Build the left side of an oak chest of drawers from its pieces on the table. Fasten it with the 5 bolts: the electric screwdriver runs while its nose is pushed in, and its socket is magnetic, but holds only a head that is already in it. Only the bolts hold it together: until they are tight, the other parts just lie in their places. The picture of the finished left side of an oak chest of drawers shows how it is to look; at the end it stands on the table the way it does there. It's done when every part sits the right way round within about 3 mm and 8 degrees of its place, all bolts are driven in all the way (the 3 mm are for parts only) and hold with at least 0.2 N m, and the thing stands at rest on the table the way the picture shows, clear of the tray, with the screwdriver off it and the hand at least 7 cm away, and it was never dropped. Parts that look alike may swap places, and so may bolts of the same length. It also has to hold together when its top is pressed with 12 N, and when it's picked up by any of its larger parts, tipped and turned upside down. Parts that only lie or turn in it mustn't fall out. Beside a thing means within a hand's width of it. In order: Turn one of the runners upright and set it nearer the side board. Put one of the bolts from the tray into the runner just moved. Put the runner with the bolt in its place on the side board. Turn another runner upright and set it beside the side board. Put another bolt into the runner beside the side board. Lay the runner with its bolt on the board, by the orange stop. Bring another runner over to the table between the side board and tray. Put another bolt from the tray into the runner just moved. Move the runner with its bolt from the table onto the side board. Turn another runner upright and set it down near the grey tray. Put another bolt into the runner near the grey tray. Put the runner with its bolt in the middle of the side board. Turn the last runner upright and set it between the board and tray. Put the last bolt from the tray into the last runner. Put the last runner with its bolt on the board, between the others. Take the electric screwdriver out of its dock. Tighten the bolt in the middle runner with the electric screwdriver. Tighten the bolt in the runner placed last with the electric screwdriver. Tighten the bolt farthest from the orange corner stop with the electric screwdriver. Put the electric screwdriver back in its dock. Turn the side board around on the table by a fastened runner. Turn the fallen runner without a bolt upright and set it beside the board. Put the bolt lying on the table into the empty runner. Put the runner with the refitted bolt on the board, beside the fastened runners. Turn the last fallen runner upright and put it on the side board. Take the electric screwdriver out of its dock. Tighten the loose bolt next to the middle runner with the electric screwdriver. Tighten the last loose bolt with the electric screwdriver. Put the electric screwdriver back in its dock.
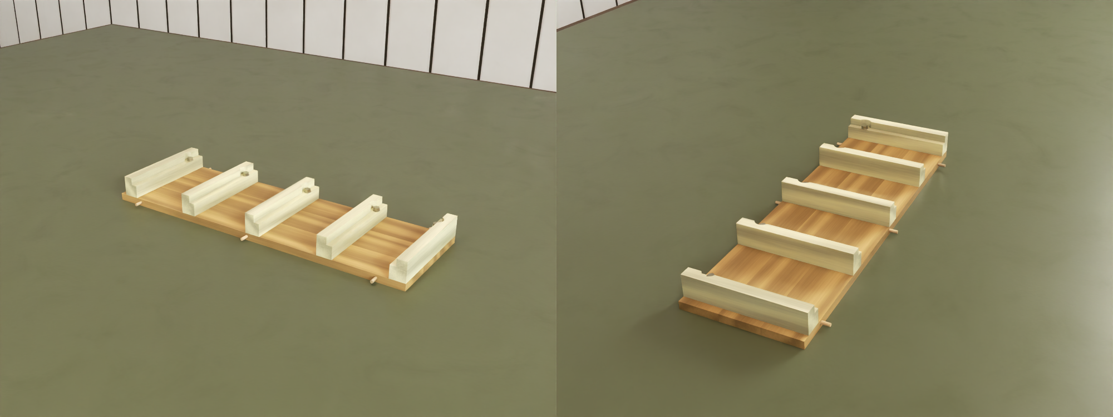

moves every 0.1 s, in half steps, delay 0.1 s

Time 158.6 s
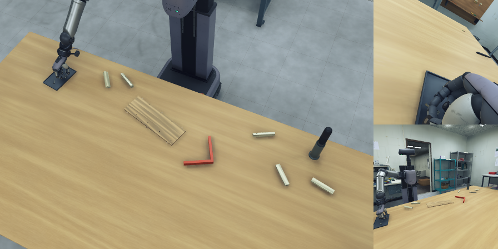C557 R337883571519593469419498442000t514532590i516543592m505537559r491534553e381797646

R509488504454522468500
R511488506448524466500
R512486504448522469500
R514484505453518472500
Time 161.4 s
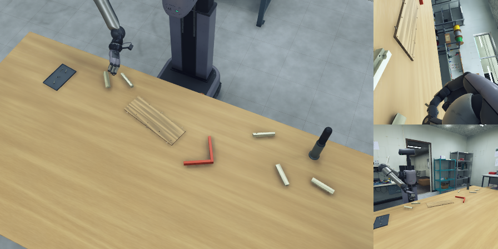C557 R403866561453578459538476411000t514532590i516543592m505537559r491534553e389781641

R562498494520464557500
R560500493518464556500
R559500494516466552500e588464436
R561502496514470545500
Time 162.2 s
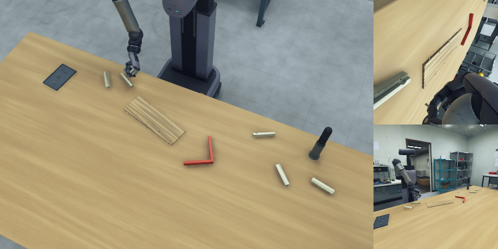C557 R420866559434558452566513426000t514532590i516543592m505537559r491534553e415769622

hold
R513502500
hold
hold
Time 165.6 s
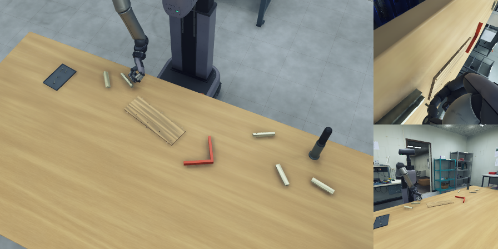C557 R423877559432550446566511426000t514532590i516543592m505537559r491534553e416783612

R500516503476498505500
R499512502482498504500
hold
R501504498493498502500
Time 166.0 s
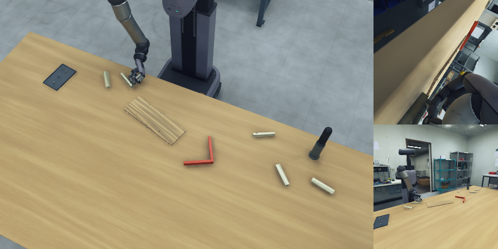C557 R423879559431540439567503426000t514532590i516543592m505537559r491534553e415790609

R500502497
R500502497
R498502499
R498502499
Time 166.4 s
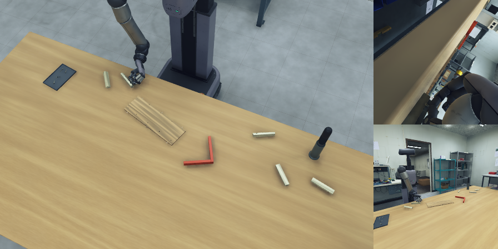C557 R422880559431539438567502426000t514532590i516543592m505537559r491534553e416791609

hold
hold
hold
hold
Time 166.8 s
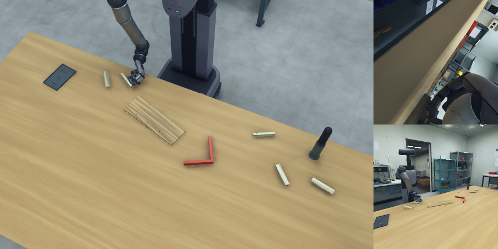C557 R422880559431539438567502426000t514532590i516543592m505537559r491534553e415791609

hold
hold
hold
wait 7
R502496501
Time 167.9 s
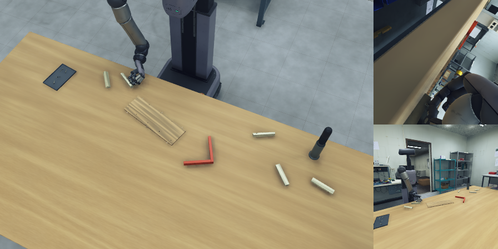C557 R422880559431539438567502426000t514532590i516543592m505537559r491534553e415791609

R502494501499500502500
R502492501496500502500
R503490500493500502500
R502490501492500501500e494506501
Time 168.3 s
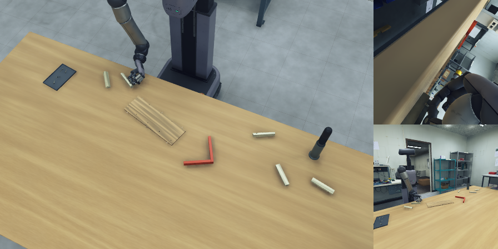C557 R422879559431537438567501426000t514532590i516543592m505537559r491534553e416791609

R498492499490500503500
R497494498490500503500
R495498496
R497500498494500501500
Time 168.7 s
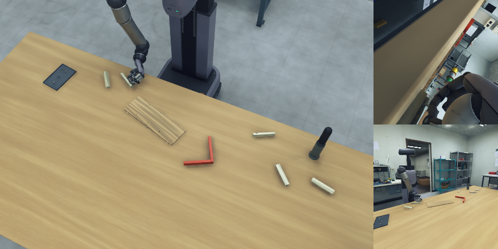C557 R421878558431533436567499426000t514532590i516543592m505537559r491534553e415792609

R498502499
hold
R502502501
hold
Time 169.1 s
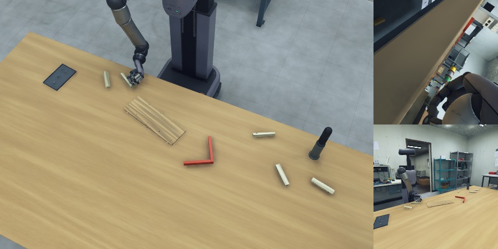C557 R421878558431532436567497426000t514532590i516543592m505537559r491534553e415793608

hold
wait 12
R503504500
R504506498
R504506498
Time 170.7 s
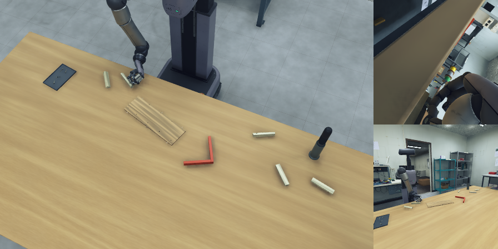C557 R421879558431532436567497426000t514532590i516543592m505537559r491534553e415794608

hold
hold
hold
hold
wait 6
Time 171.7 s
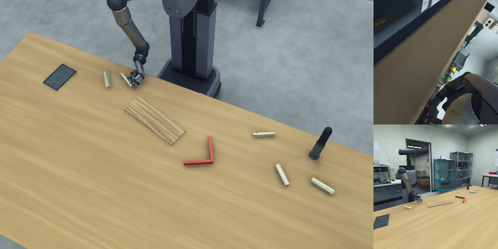C557 R421880558431532436567497426000t514532590i516543592m505537559r491534553e415794608

R500500500
Ri500499499
Rt500501500i500499500
R502500501t500499500i500501500
Rt500498500i500502500
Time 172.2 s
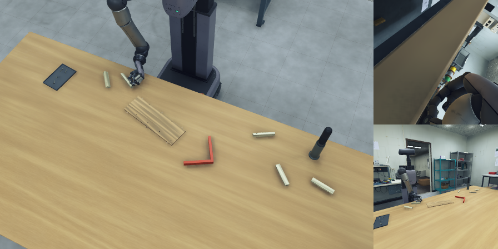C557 R421880558431532436567497426000t514533590i516543592m505537559r491534553e415794608

Rt500496500i500504500
Rt500495500i499507500m500500501r500500501
Rt500498500m500500502r500500502
hold
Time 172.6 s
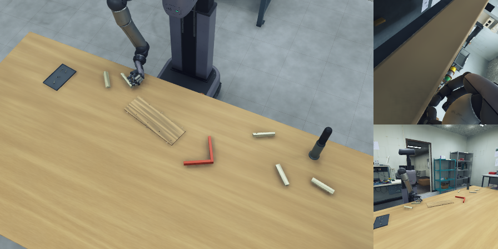C557 R421880558431532436567497426001t514528590i516548592m505537560r491534553e415795608

Rm500500502
R502494501502502501500r500500501
R503486500504502501500
R503480500514502498500
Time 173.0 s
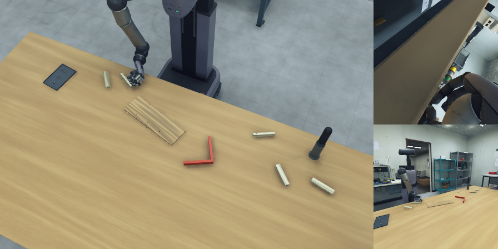C557 R421880558430532436567498426002t514529590i515550592m506537562r491534555e415794608

R506476499525502494500
R506476499536502492500
R507476500540502490500
R509476502538502489500e505432534
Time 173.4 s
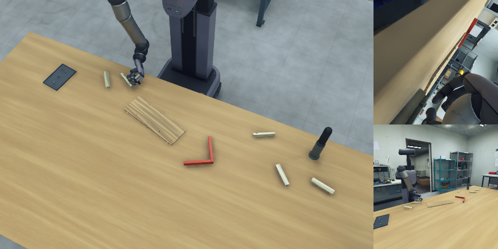C557 R422877558431543442566506425002t514529590i515550592m506537562r491534555e416783612

R506478502533502490500
R504484501523502492500
hold
hold
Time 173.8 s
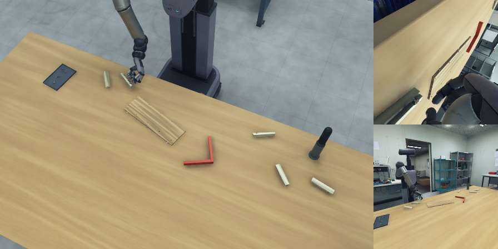C557 R423874558433556452566516427002t514529590i515550592m506537562r491534555e417776615

hold
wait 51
Rt500499501i500501501m500500501
Rt500491508i499512506m499502508r500500503
Rt500470513i498530508m498516526r499504520
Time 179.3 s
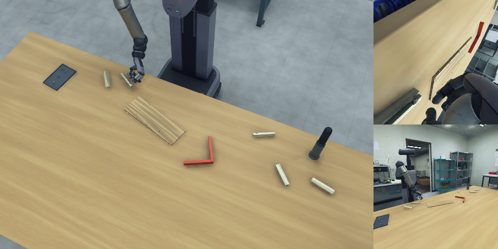C557 R423874558433557452566516427003t514528591i515551592m505537563r491534555e417776616

Rt499453505i500547501m497549533r498532540
Rt498452492i502541495m498569520r498565533
Rt499467487i504529490m499555504r499568514
Ri503515493m501528495r500545495
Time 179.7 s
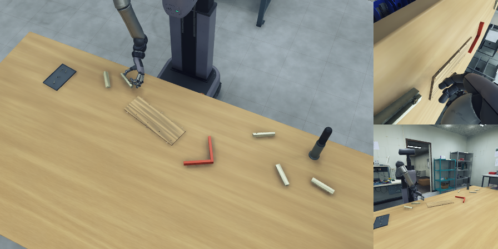C557 R423874558433557452566516427081t513477596i516603594m502599596r489589597e417776616

Ri502508496m501511495
Rt500498496i501503498r500509494
Rt500499498r500506496
hold
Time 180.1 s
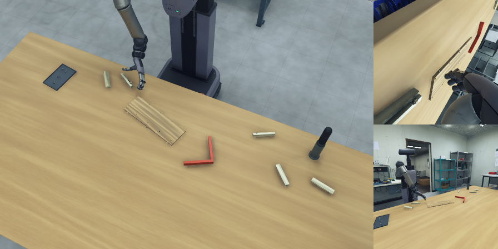C557 R423874558433557452566516427081t513469589i518610590m503610591r490609588e417776616

hold
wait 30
R502494501501498498500t500505505i500493506m500494506r500494506
R502486501502492497500t500511509i500488509m500488509r500488509
R499478502508484493500t500511509i500488509m500488509r500488509
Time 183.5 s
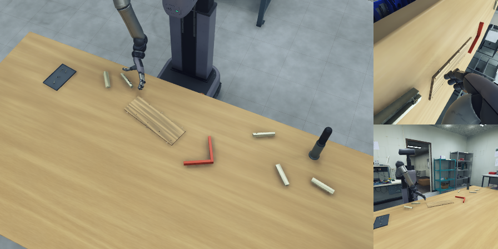C557 R423873558434557452567516428081t513473593i518604594m503605596r490605592e417775616

R498474503511474488500t500508506i500488508m500487508r500488508
R494472505515464484500t500505503i500489507m500488506r500489507
R491472508519456482500t500503502i500488506m500487504r500488505
R488472509523450480500t500505503i500486504m500488502r500487502
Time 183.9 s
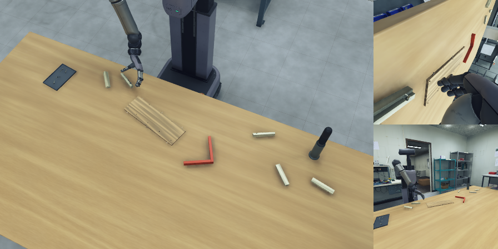C557 R422870558448566446580515442081t513482600i518590604m503589605r490591602e408771625

R489476512527446480500t500506504i500488502m500489501r500488500
R487478510530442480500t500509504i500488500m500488500r500489500
R484484511533442482500t500514503i500491499m500488500r500488500
R483488510534442485500t500513502i500490500m500488500r500488500e427580548
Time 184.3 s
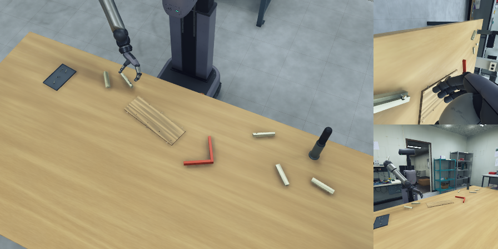C557 R422867559477581446596512476065t513495604i517573605m503572605r490573602e392778639

R483490510534442488500t500515501i500489500m500488500r500488500
R486492509536442489500t500511500i500489500m500495500r500493500
R488494509536440492500t500511500i500495500m500495500r500495500
R490498507536440495500t500510500i500497500m500496500r500497500
